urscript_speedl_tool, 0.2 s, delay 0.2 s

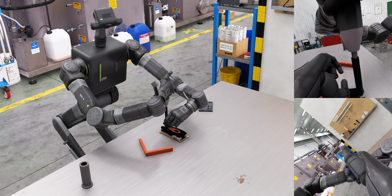R 22 709 1670, -38 -7 92, 92 -13 37, 0, tips 54 100 78, 22 44 80, 5 42 79, -11 41 79, -29 51 80. L 44 915 1562, -65 75 -10, 42 47 78, 7, tips 18 -31 107, 18 -63 108, 6 -43 74, -10 -40 66, -21 -39 59. Base. Camera 973, -2 44 90, 100 5 0

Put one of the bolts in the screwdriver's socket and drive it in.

speedl(in_tool([-0.008, -0.006, 0.007, 0.00, 0.00, 0.00]), a=5) # right
rq_move(255) # right
set_thumb([0.000, 0.000, 0.000]) # right
set_index([0.000, 0.000, 0.000]) # right
set_middle([0.000, 0.000, 0.000]) # right
set_ring([0.000, 0.000, 0.000]) # right
set_little([0.000, 0.000, 0.000]) # right
speedl(in_tool([0.000, 0.000, 0.000, 0.00, 0.00, 0.00]), a=5) # left
rq_move(238) # left
set_thumb([0.000, 0.000, 0.000]) # left
set_index([0.000, 0.000, 0.000]) # left
set_middle([0.000, 0.000, 0.000]) # left
set_ring([0.000, 0.000, 0.000]) # left
set_little([0.000, 0.000, 0.000]) # left
set_base([0.000, 0.000, 0.00])
